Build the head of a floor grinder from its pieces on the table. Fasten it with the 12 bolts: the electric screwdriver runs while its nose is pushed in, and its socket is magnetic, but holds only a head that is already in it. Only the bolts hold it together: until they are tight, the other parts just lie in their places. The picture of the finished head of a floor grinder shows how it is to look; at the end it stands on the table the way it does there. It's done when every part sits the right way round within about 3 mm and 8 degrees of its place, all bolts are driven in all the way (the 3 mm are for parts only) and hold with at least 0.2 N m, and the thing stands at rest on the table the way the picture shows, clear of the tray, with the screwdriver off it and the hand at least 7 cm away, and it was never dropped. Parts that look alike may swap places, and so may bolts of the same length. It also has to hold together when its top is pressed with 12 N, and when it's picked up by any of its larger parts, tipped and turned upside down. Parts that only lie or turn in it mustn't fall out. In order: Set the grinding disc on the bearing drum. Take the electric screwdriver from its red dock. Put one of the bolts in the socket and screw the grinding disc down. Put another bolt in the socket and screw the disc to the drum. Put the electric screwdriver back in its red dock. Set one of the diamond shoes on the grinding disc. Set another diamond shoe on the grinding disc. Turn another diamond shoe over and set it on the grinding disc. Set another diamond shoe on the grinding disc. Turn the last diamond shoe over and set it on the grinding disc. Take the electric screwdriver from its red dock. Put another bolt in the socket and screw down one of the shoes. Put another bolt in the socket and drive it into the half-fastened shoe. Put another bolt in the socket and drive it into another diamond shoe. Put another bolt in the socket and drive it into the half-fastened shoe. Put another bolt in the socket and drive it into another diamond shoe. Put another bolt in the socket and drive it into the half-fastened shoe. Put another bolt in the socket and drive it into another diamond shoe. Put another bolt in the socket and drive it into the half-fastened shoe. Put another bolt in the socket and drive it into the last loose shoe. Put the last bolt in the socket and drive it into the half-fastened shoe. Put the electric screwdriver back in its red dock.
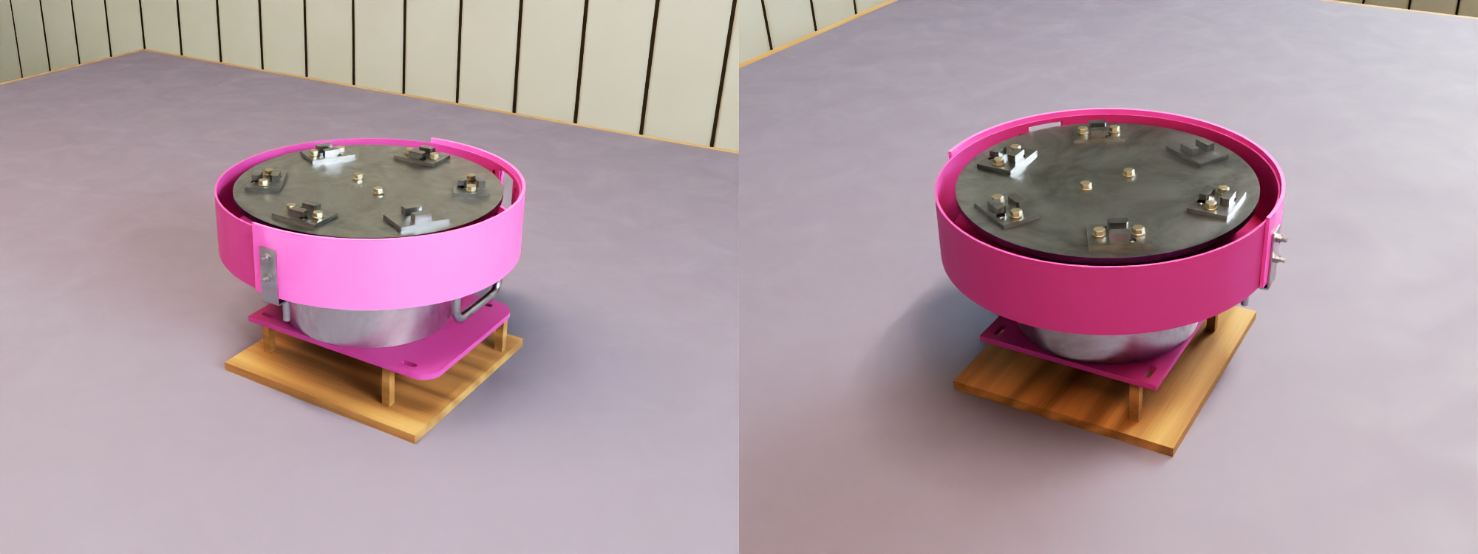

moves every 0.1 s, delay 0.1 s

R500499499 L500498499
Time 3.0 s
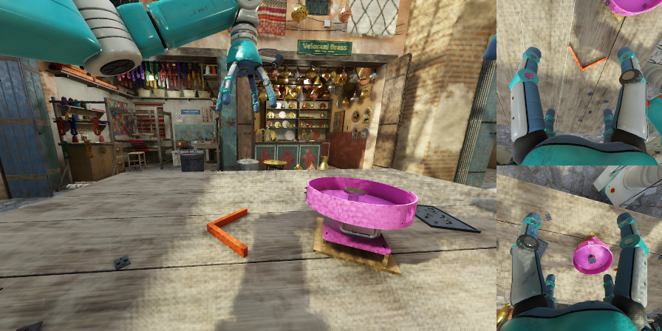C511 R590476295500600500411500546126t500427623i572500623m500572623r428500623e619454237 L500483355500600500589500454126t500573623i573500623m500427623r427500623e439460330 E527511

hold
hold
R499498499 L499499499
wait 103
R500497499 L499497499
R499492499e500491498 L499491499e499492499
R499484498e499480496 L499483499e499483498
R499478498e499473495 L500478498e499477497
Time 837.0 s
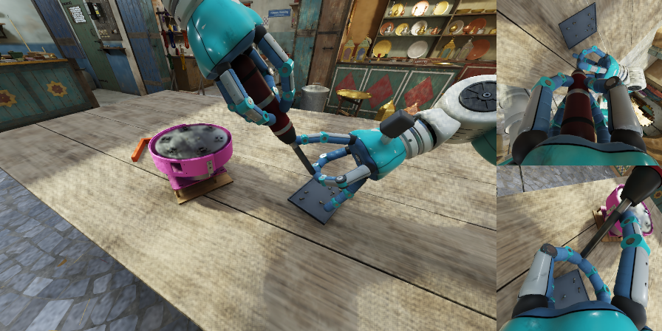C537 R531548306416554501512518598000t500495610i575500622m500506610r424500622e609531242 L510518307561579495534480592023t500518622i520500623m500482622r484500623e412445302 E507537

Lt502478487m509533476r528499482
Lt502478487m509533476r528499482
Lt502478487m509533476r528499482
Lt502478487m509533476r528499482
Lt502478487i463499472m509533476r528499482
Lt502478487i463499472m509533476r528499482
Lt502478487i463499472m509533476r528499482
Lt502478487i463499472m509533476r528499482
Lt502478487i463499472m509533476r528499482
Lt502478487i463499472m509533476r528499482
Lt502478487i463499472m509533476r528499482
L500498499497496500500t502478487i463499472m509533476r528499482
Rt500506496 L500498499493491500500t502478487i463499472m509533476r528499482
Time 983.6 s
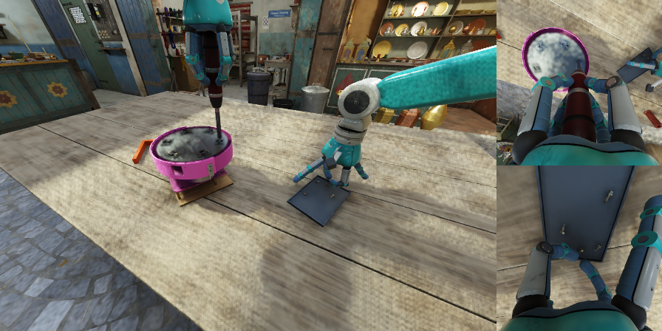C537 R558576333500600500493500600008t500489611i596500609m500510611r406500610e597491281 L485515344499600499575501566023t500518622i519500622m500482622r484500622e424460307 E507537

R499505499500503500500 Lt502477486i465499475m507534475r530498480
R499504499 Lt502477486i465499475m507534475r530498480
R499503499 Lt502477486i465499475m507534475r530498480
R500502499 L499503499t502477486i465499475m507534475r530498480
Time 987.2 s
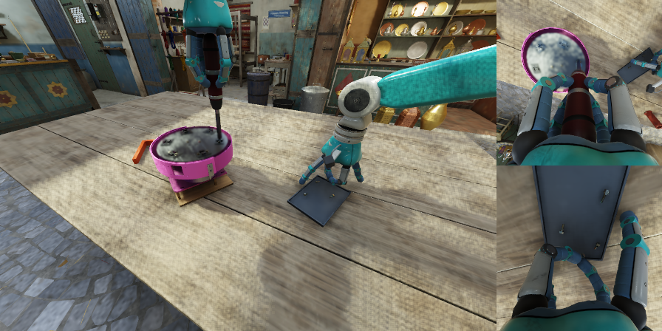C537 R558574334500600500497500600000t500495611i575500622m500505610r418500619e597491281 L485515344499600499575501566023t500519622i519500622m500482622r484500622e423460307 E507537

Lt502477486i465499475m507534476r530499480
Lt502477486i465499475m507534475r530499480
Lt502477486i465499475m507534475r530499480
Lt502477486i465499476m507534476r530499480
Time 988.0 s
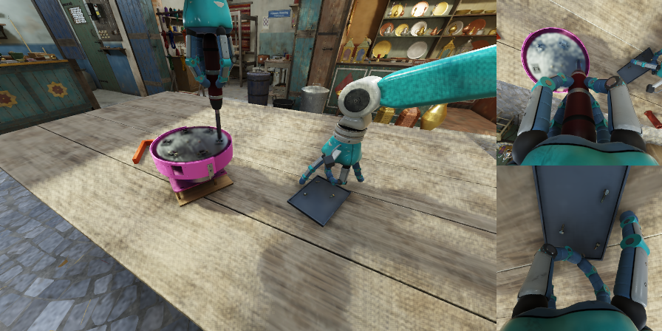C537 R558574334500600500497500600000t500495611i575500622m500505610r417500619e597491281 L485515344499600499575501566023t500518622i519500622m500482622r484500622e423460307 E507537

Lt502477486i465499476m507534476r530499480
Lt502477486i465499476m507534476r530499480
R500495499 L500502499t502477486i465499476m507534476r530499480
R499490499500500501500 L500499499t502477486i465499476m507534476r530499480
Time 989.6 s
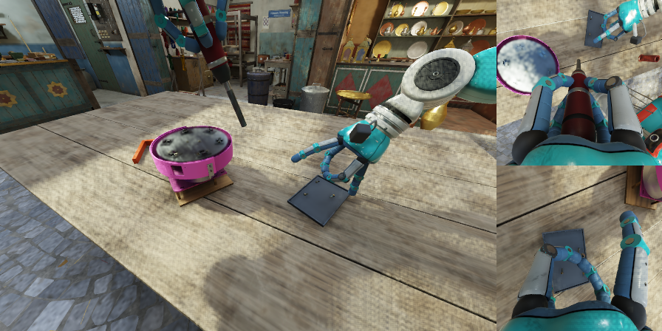C537 R542557318445584501510506599000t500495611i575500622m500505610r415500618e619493267 L488499319540592500592460503023t500519622i519500622m500482622r484500623e400460301 E507537

R485491483497503517500 L506514465513524482500t502476485i464499473m507534475r530499479
R484489483497503517500 L507524477509516488500t502476485i464499473m507534475r530499479e486523491
R485490484497503517500 L511532487505509494500t502476485i464499473m507534475r530499479
R488491486497502515500 L516534494502503498500t502476485i464499473m507534475r530499479
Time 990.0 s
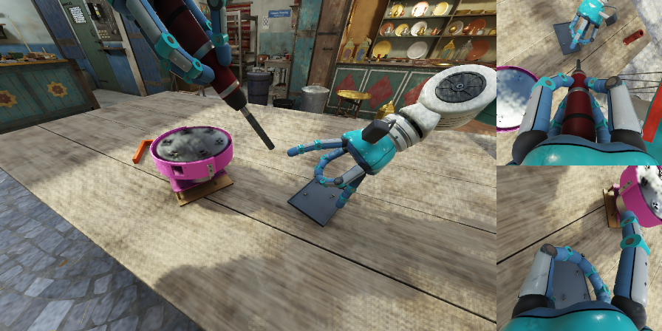C537 R534553310426567500512513598000t500495611i575500622m500505610r415500618e623499261 L492508306559580499576443468023t500519622i519500622m500482622r484500622e389471295 E507537

R491493488498502512500 L521528497t502476485i464499473m507534475r530499479
R494494492499501508500 L525517499t502476485i464499473m507534475r530499479
R497496495499501504500 L524507500t502476485i464499473m507534475r530499479
R498498497500500502500 L521501501t502476485i464499473m507534475r530499479
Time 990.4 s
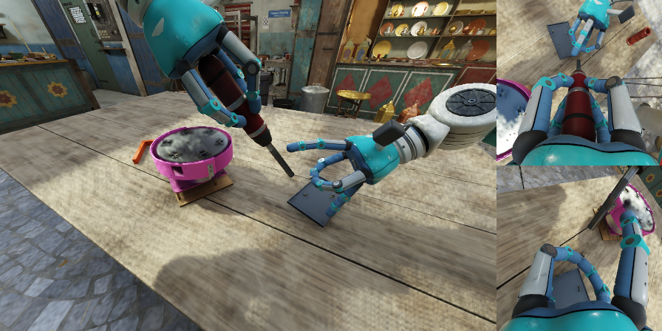C537 R531551306416554501512518598000t500495611i575500622m500505610r415500618e624506255 L503519305560580498575443466023t500519622i519500622m500482622r484500622e399480299 E507537

L515498501t502476485i464499473m507534475r530499479
L509496501t502476485i464499473m507534475r530499479
L504496500t502476486i464499473m507534476r530499480
Lt502476486i464499473m507534476r530499480
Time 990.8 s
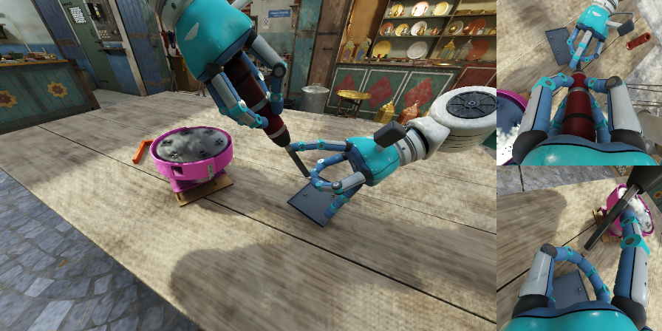C537 R530551306415553501512517598000t500495611i575500622m500505610r415500618e624506254 L507519306560580498575443466023t500519622i519500622m500482622r484500622e403481301 E507537

R500497499 Lt502476485i463499472m507534475r530499479
Lt502476485i463499473m507534475r530499479
Lt502476485i464499473m507534475r530499479
Lt502476485i464499474m507534475r530499479
Lt502476485i464499474m507534475r530499479
Lt502476485i464499473m507534475r530499479
Lt502476485i464499473m507534475r530499479
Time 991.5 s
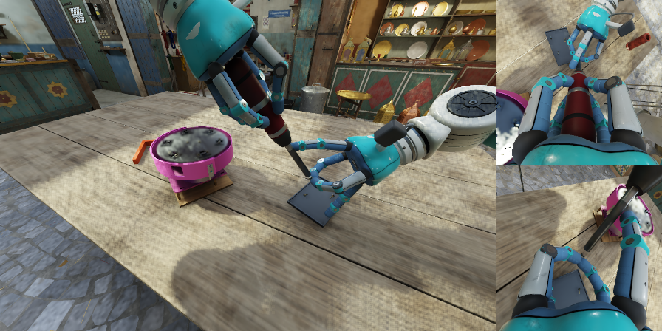C537 R530551306416554501512517598000t500495611i575500622m500505610r415500618e624506254 L507519306560580498575443467023t500519622i519500622m500482622r484500622e403481301 E507537

Lt502476485i464499473m507534475r530499479
Lt502476485i464499474m507534475r530499479
Lt502476485i464499474m507534475r530499479
Lt502476485i464499473m507534475r530499479
Lt502476485i464499473m507534475r530499479
L501499499t502476485i464499473m507534475r530499479
L502500499t502476485i464499474m507534475r530499479
L502501499t502476485i464499474m507534475r530499479
L502500499t502476485i464499473m507534475r530499479
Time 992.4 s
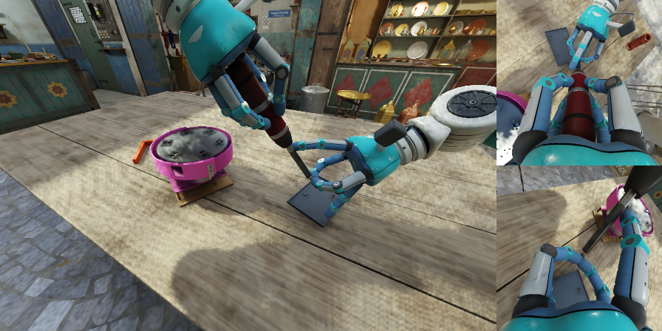C537 R530551306416554501512517598000t500495611i575500622m500505610r415500618e624506254 L508520306560580498575443467023t500519622i519500622m500482622r484500622e404481301 E507537

L501500499t502476485i464499473m507534475r530499479
Lt502476485i464499473m507534475r530499479
L500498499t502476485i464499474m507534475r530499479
L500497500t502476485i464499474m507534475r530499479
Lt502476485i464499474m507534475r530499479
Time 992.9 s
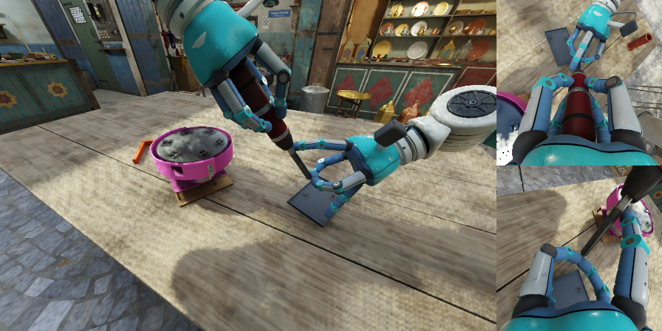C537 R530551306416554501512517598000t500495611i575500622m500505610r415500618e624506254 L509521306560580498575443467023t500519622i519500622m500482622r484500622e405482302 E507537

L500497500t502476485i464499473m507534475r530499479
Lt502476485i464499473m507534475r530499479
Lt502476485i464499474m507534475r530499479
Lt502476485i464499474m507534475r530499479
L500498500t502476485i464499474m507534475r530499479
Lt502476485i464499473m507534475r530499479
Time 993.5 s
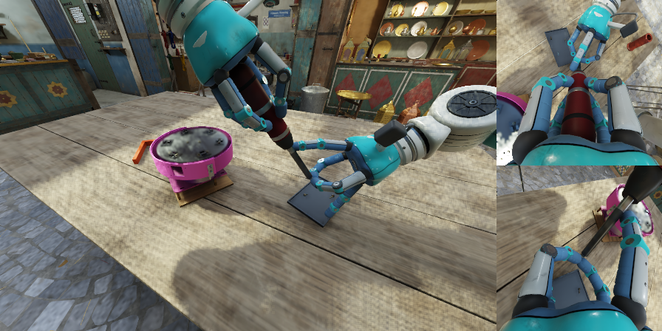C537 R530551306416554501512517598000t500495611i575500622m500505610r415500618e624506254 L509521307560580498575443467023t500519622i519500622m500482622r484500622e405482302 E507537

Lt502476485i464499473m507534475r530499479
Lt502476485i464499473m507534475r530499479
Lt502476485i464499474m507534475r530499479
Lt502476485i464499474m507534475r530499479
Lt502476485i464499474m507534475r530499479
Lt502476485i464499473m507534475r530499479
Lt502476485i464499473m507534475r530499479
Lt502476485i464499473m507534475r530499479
L500498498t502476485i464499474m507534475r530499479
L499498497t502476485i464499474m507534475r530499479
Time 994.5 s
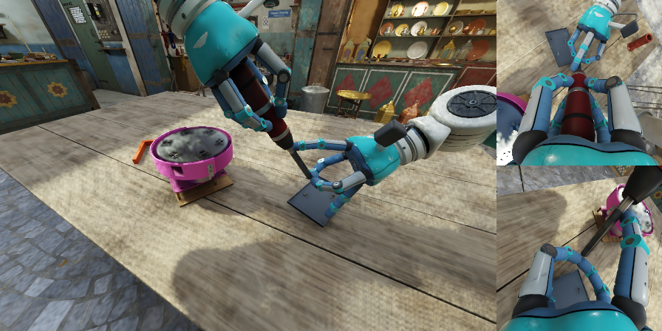C537 R530551306416554501512517598000t500495611i575500622m500505610r415500618e624506254 L509521307560580498575443467023t500519622i519500622m500482622r484500622e405482302 E507537

L500498497t502476485i464499474m507534476r530499480
L500499499t502476485i464499474m507534475r530499479
L501498500t502476485i464499474m507534475r530499479
Lt502476485i464499474m507534475r530499479
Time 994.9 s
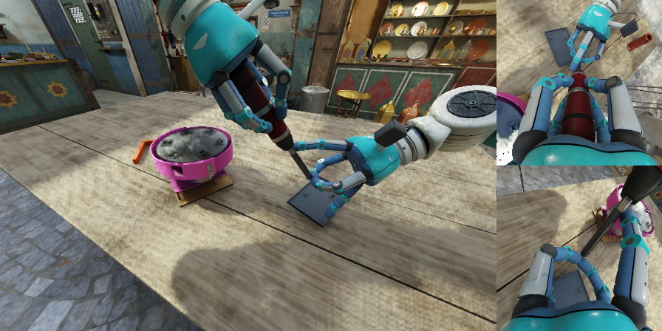C537 R531551306416554501512517598000t500495611i575500622m500505610r415500618e624506254 L509521306560580499575443467023t500518622i519500622m500482622r484500622e405482302 E507537

Lt502476485i464499474m507534476r530499480
R500498499 Lt502476485i464499474m507534476r530499480
Lt502476485i464499474m507534476r530499480
Lt502476485i464499473m507534475r530499479
Lt502476485i464499473m507534475r530499479
Lt502476485i464499474m507534475r530499479
Lt502476485i464499474m507534475r530499479
Lt502476485i464499474m507534475r530499479
Lt502476485i464499474m507534476r530499480
Lt502476485i464499474m507534476r530499480
Lt502476485i464499474m507534476r530499480
Lt501476485i464499474m507534476r530499480
L500498500498497500500t501476485i464499474m507534476r530499480
L500498500494492500500t501476485i464499474m507534476r530499480
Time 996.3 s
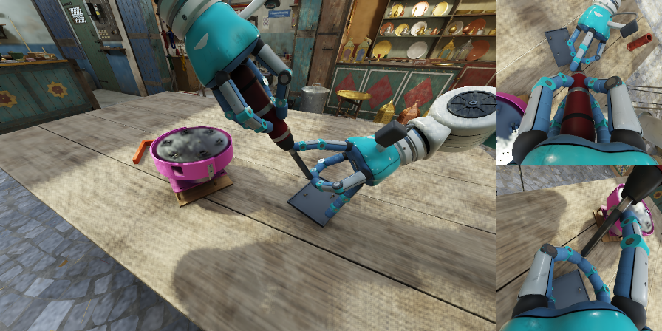C537 R531551306416554501512517598000t500495611i575500622m500505610r415500618e624506254 L509521306560580498575443467023t500519622i519500622m500482622r484500622e405482302 E507537

L500498500489485500500t501476485i464499474m507534476r530499480
L500498500484477500500t501476485i464499474m507534476r530499480
L500498499480473500500t501476485i464499474m507534476r530499480
L500498499479472500500t501476485i464499473m507534475r530499479
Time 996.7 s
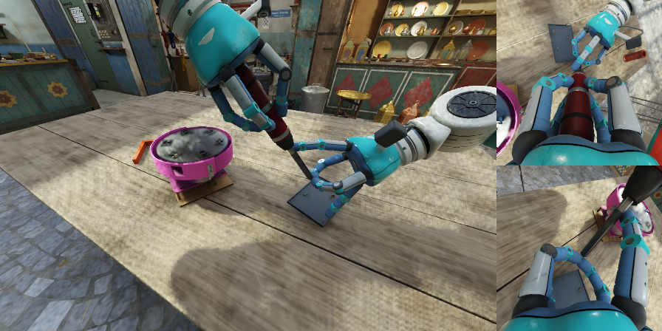C537 R531551306416554501512517598000t500495611i575500622m500505610r415500618e624506254 L509521307560580499580440494023t500518622i519500622m500482622r484500622e405483301 E507537

L501498499479471500500t501476485i464499473m507534475r530499479
L501497499479472500500t501476485i464499474m507534476r530499480e500502500
L500497499480473500500t501476485i464499474m507534476r530499480
L499497500481474500500t501476485i464499474m507534476r530499480
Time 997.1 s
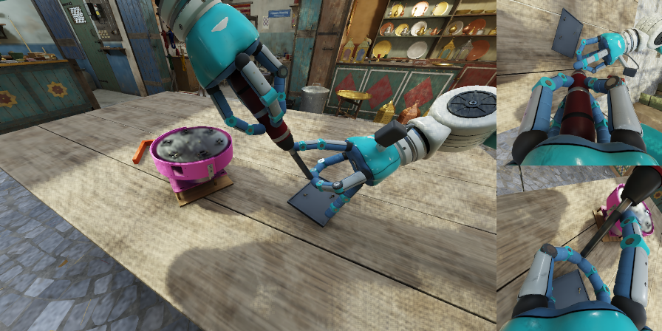C537 R531551306415553501512517598000t500495611i575500622m500505610r415500618e624506254 L509521307561580499571447546023t500519622i519500622m500482622r484500622e405485301 E507537

L500497499t501476485i464499474m507534476r530499480
L500498499501501500500t501476485i464499474m507534476r530499480
L500498499502502500500t501476485i464499474m507534476r530499480
L500498500496494500500t501476485i464499474m507533476r530499480
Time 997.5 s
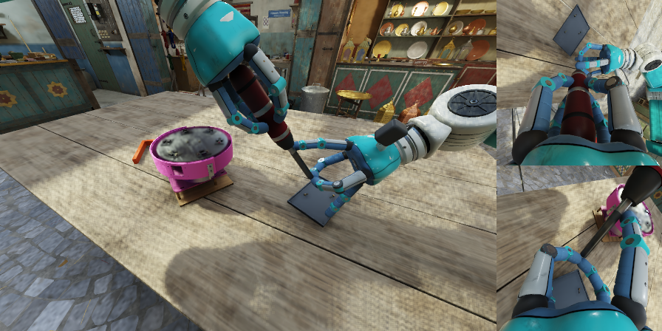C537 R531550306416554501512517598000t500495611i575500622m500505610r415500618e624506254 L509521307561579499560455567023t500519622i519500622m500482622r484500622e405486301 E507537

L499498499496494500500t501476485i464499474m507533476r530499480
L499498499501501500500t501476485i464499474m507533476r530499480
L500498499503504500500t501476485i464499474m507534476r530499480
Lt501476485i464499474m507534476r530499480
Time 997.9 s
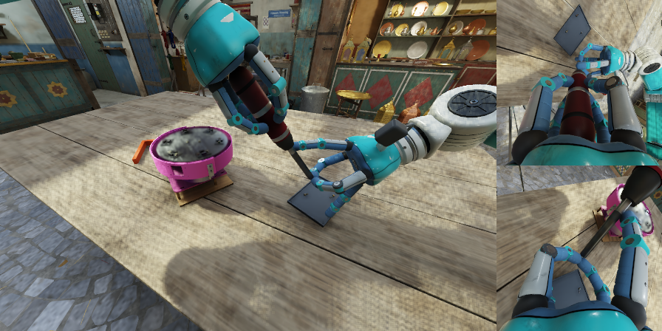C537 R531551306416554501512517598000t500495611i575500622m500505610r415500618e624506254 L509521307561579499557457570023t500519622i519500622m500482622r484500622e405486301 E507537

Lt501476485i464499474m507533476r530499480
Lt501476485i464499474m507533476r530499480
Lt501476485i464499474m507533476r530499480
Lt501476485i464499474m507534476r530499480
Lt501476485i464499474m507533476r530499480
Lt501476485i464499474m507533476r530499480
Lt501476485i464499474m507533476r530499480
Lt501476485i464499474m507533476r530499480
Lt501476485i464499474m507533476r530499480
Lt501476485i464499474m507533476r530499480
Lt501476485i464499474m507533476r530499480
L499497499500499500500t501476485i464499474m507533476r530499480
L499497499495492500500t501476485i464499474m507533476r530499480
L500497499488484500500t501476485i464499474m507533476r530499480
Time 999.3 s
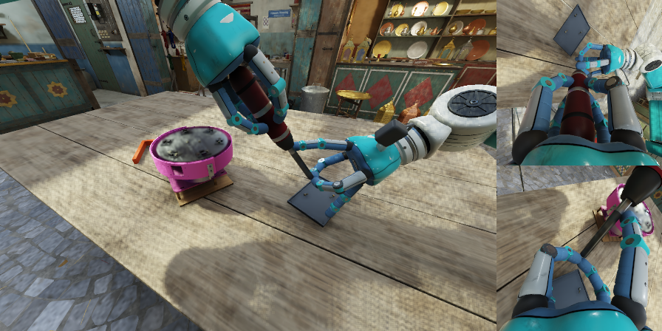C537 R531551306416553501512517598000t500495611i575500622m500505610r415500618e624506254 L509521307561579499558457569023t500519622i519500622m500482622r484500622e405486301 E507537

L500497499483478500500t501476485m507533476r530499480
L500497499482476500500t501476485i464499474m507533476r530499480
L501498499492488500500t501476485i464499474m507533476r530499480
L501498498503503500500t501476485i464499474m507533476r530499480
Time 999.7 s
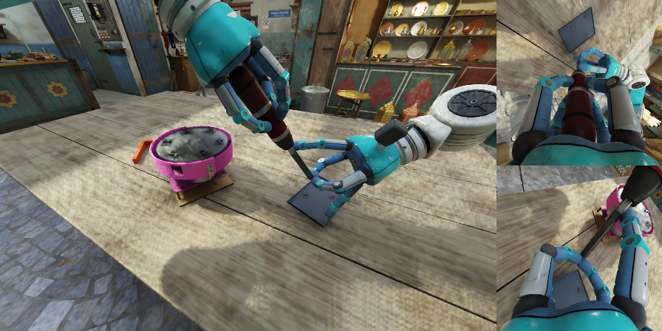C537 R530550306416553501512517598000t500495611i575500622m500505610r415500618e624506254 L509521307561579499534475591023t500519622i520500622m500482622r484500622e405488300 E507537

Lt501476485i464499474m507533476r530499480
L500499499499499500500t501476485i464499474m507533476r530499480
L500499500498497500500t501476485i464499474m507533476r530499480
Lt501476485i464499474m507533476r530499480
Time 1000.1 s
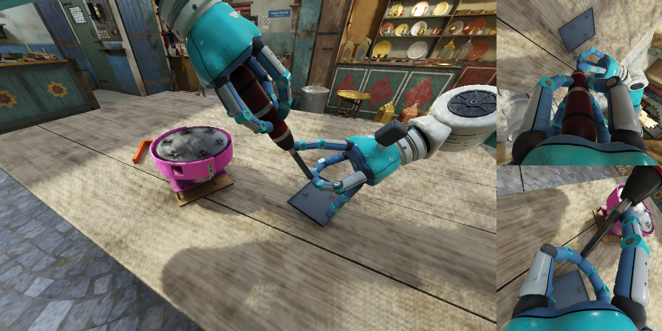C537 R531551306416554501512517598000t500495611i575500622m500505610r415500618e624506254 L510521307561579499535474590023t500519622i519500622m500482622r484500622e405488300 E507537

L500498499t501476485i464499474m507533476r530499480
Lt501476484i464499474m507533476r530499480
Lt501476484i464499474m507533476r530499480
Lt501476484i464499474m507533476r530499480
Lt501476485i464499474m507533476r530499480
Lt501476485i464499474m507533476r530499480
Lt501476485i464499474m507533476r530499480
Lt501476485i464499474m507533476r530499480
L500498499t501476485i464499474m507533476r530499480
Lt501476485i464499474m507533476r530499480
Lt501476485i464499474m507533476r530499480
Lt501476485m507533476r530499480
Lt501476485m507533476r530499480
Lt501476485m507533476r530499480
Lt501476485m507533476
Lt501476485m507533476
Lt501476485m507533476
Lt501476485m507533476
Lt501476485m507533476
Rt500506496m500491493 Lt501476485m507533476
Rt500502498m500496497 Lt501476485m507533476
Rt500499500m500501500 Lt501476485m507533476
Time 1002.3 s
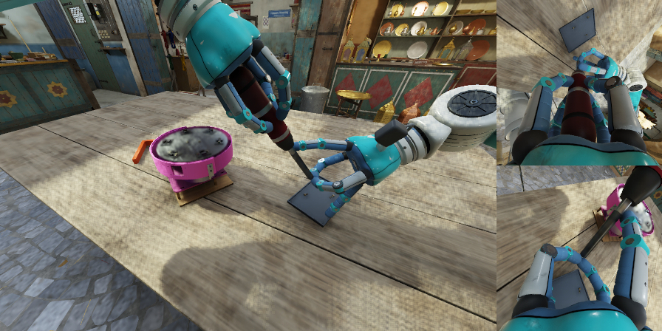C537 R531551306416554501512517598000t500495611i575500622m500505610r415500618e624506254 L510521307561579499534475591023t500518622i519500622m500482622r484500622e405488300 E507537

Rt500498500m500502500 Lt501476485m507533476
Rt500498500m500502500 Lt501476485m507533476
Lt501476484m507533476
R500499499t500498500m500502500 Lt501476485m507533476
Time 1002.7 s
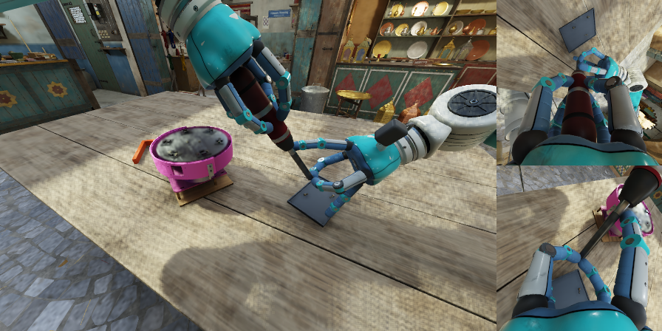C537 R531550306415553501512517598001t500493611i575500622m500507611r415500618e624506254 L510521307561579499534475591023t500518622i519500622m500482622r484500622e406488300 E507537

Rt500498500m500503500 Lt501476485m507533476
Rt500498500 Lt501476485m507533476
Lt501476485m507533476
Lt501476485m507533476
Rm500499500 Lt501476485m507533476
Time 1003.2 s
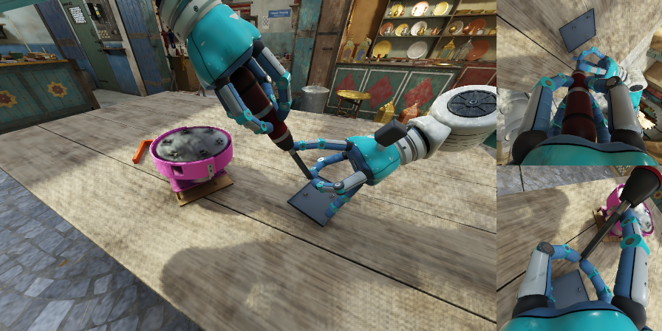C537 R531551306416553501512518598007t500490611i576500622m500510611r415500618e624506254 L510521307561579499534475591023t500518622i519500622m500482622r484500622e406488300 E507537

Lt501476485m507533476
R502497499 Lt501476485m507533476
R506497499 L498497499t501476485m507533476
R511496498 L495497499t501476485m507533476
R515496499i505500498r497500498 L491496499t501476485m507533476
R518497500504497499500i512500493m500501500r494500496 L485493498t501476485m507533476
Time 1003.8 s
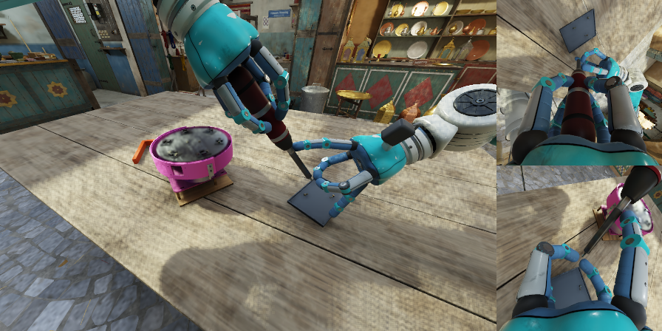C537 R534550306416554501512518598006t500490611i576500622m500509611r415500618e626505252 L508521307561579499533475591023t500518622i519500622m500482622r484500622e404488300 E507537

R521499501510493497500t500499500i515500491r492500494 L478490499t501476485m507533476
R517502503519487494500i513500491r493500495 L479485500t501476485m507533476
R513504504528480490500i510500493m500501500r494500495 L484481500t501476485m507533476
R509505506534474488500i507500495e499493508 L489480505500500502500t501476485m507533476
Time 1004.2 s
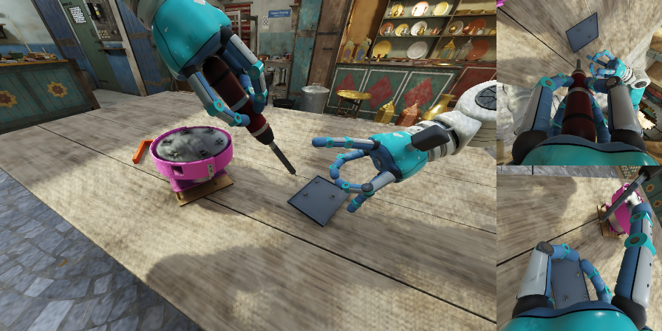C537 R541551307418557500501502600007t500490611i589500614m500510611r409500613e628504250 L501518307561579500533475591023t500518622i519500622m500482622r484500622e397486298 E507537

R507506507536469487500 L492482510500500505500t501476485m507533476e501481504
R506506507535466487500i502500498r497500497 L492486517500500507500t501476485m507533476
R505506507534464487500i502500498r497500497 L491490522500500509500t501476485m507533476
R504506506532463487500r497500497 L490493523500500510500t501476485m507533476
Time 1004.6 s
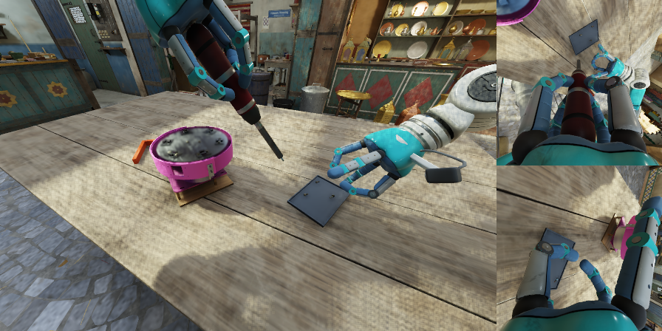C537 R545554310431572500455457578008t500490611i594500610m500511611r407500612e627502254 L496511312556583499535477591023t500518622i519500622m500482622r484500622e396479298 E507537

R504506507530461487500 L490494524500500510500t501476484m507533476
R504506507528459487500r494500495 L490495525500500510500t501476484m507533476
R504506507526458487500e492491515 L491494525501500510500t501476485m507533476
R505505507524457487500r497500497 L490494525501500510500t501476485m507533476
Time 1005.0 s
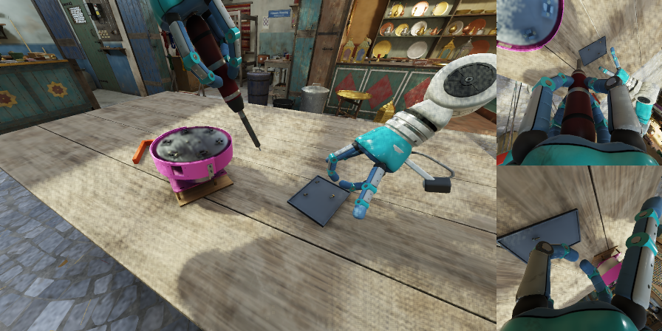C537 R548558313447585499416447514008t500490611i595500610m500511611r407500612e623500260 L492510323542591499538483591023t500518622i519500622m500482622r484500622e401473301 E507537

R505505506522456487500r498500498 L488494525500500511500t501476485m507533476
R504506506520455487500 L489494524500500511500t501476484i464500473m507533476
R504506506518454487500r497500497 L490494523501500510500t501476484m507533476
R504506506515453487500 L490494524501500510500t501476484m507533476
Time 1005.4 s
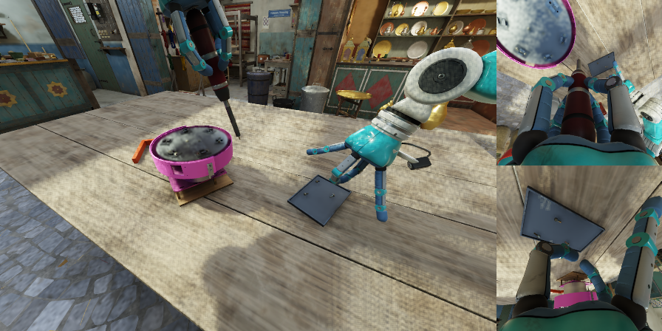C537 R550561317465594500424471442008t500490611i595500610m500511611r406500610e619496266 L487508334527596499540490591023t500518622i519500622m500482622r484500622e408468304 E507537

R504506506512453487500e485490515 L490494525500500510500t501476485m507533476
R504507506510452487500 L490495524500500510500t501476485m507533476
R505507507508452488500 L489496524501500510500t501476485m507533476
R504509506505457489500 L490497521501500509500t501476485m507533476
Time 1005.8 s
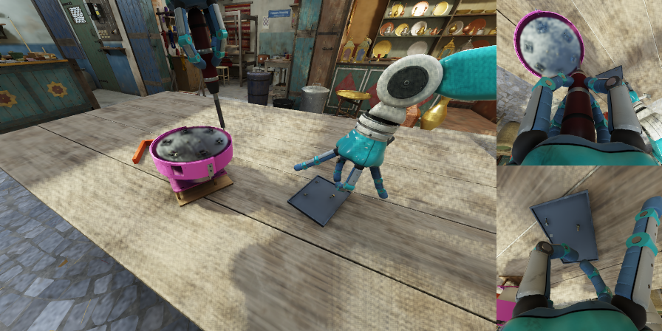C537 R552565320485599500480497402008t500490611i595500610m500511611r406500610e612493272 L482507346512599499542496591023t500518622i519500622m500482622r484500622e416464306 E507537

R502509505503463490500 L493498517501500507500t501476485m507533476
R501509502501475493500 L496500511501500505500t501476485m507533476
R502507500501487496500 L498501504t501476485m507533476
R502504499500494499500 L500500500t501476485m507533476
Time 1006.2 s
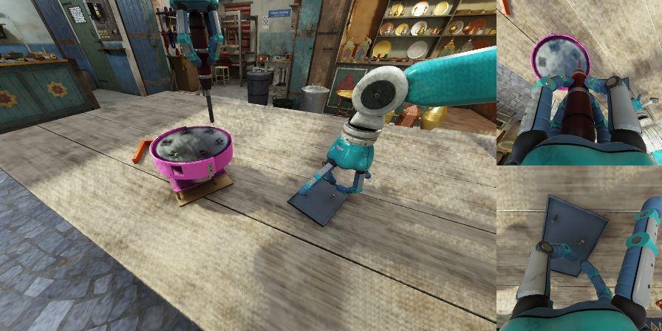C537 R554570322499600500534500406008t500490611i595500610m500511611r406500610e606492276 L479507354501600500542500591023t500518622i519500622m500482622r484500622e423461307 E507537

Lt501476485m507533476
Lt501476485m507533476
Lt501476485m507533476
Lt501476485m507533476
Lt501476485m507533476
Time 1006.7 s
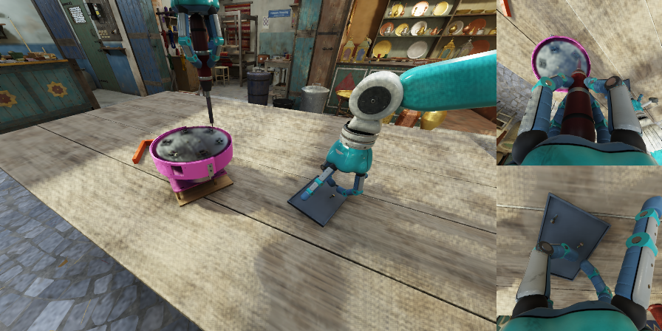C537 R555571322500600500539500408008t500490611i595500610m500511611r406500610e605493277 L479508354501600500542500591023t500518622i519500622m500482622r484500622e423462307 E507537

Lt501476485m507533476
Lt501476485m507533476
Lt501476485m507533476
Lt501476485m507533476
Lt501476485m507533476
Lt501476485m507533476
L499499499t501476485m507533476
L498501498t501476485m507533476
L499504498t501476485m507533476
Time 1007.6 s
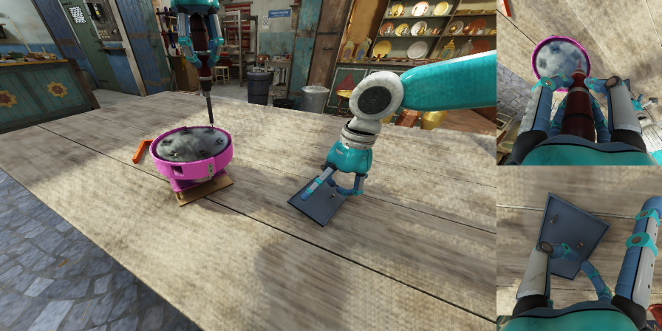C537 R555571322500600500539500408008t500490611i595500610m500511611r406500610e605493277 L478508354501600500542500591023t500518622i519500622m500482622r484500622e423462307 E507537

L500504499t501476485m507533476
L500503499t501476485m507533476
L500502499t501476485m507533476
L500502499t501476485m507533476
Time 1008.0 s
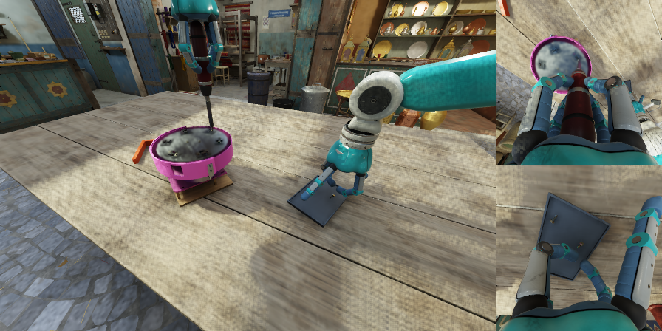C537 R555571322500600500539500408008t500490611i595500610m500511611r406500610e605493277 L478511354501600500542500591023t500518622i519500622m500482622r484500622e423463307 E507537

L500502499t501476485m507533476
L499501499t501476485m507533476
Lt501476485m507533476
Lt501476485m507533476
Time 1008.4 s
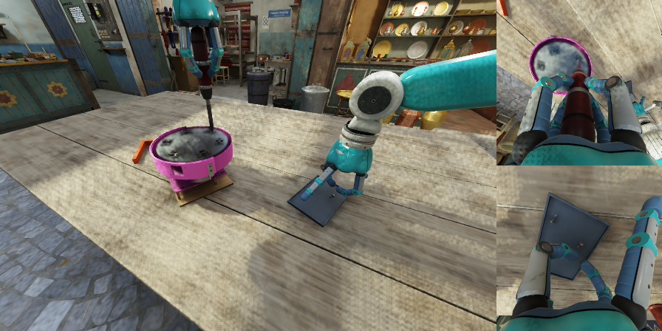C537 R555571322500600500539500408008t500490611i595500610m500511611r406500610e605493277 L478513354501600500542500591023t500518622i519500622m500482622r484500622e422464307 E507537

Lt501476485m507533476
Lt501476485m507533476
Lt501476485m507533476
Lt501476485m507533476
Lt501476485m507533476
Lt501476485m507533476
L500499498t501476485m507533476
L500501498t501476485m507533476
L500501499t501476485m507533476
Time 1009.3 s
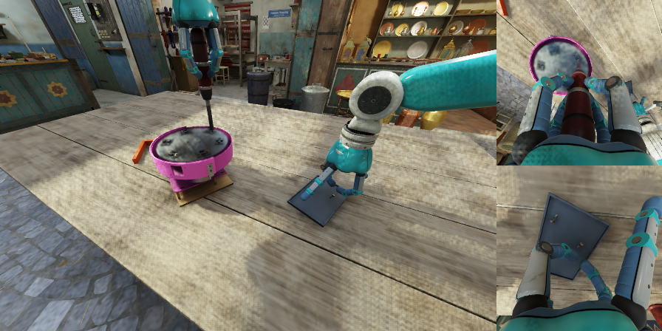C537 R555571322500600500539500408008t500490611i595500610m500511611r406500610e605493277 L478513354501600500542500591023t500518622i519500622m500482622r484500622e422464307 E507537

Lt501476485m507533476
Lt501476485m507533476
Lt501476485m507533476
L500500499t501476485m507533476
L500501499t501476485m507533476
L500502499t501476485m507533476
L499502499t501476485i464500474m507533476
L499503499t501476485m507533476
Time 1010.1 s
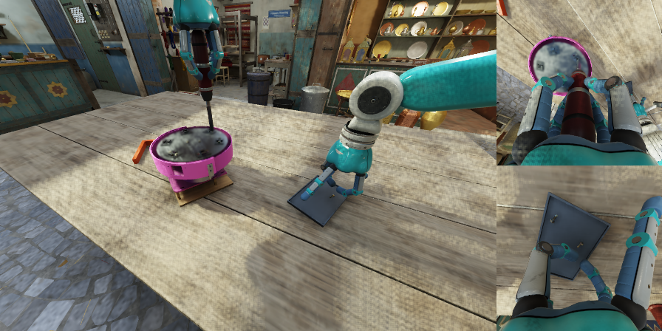C537 R555571322500600500539500408008t500490611i595500610m500511611r406500610e605493277 L478514354501600500542499591023t500518622i519500622m500482622r484500622e422465307 E507537

Lt501476485m507533476
Lt501476485m507533476
L500503499t501476485m507533476
Lt501476485m507533476
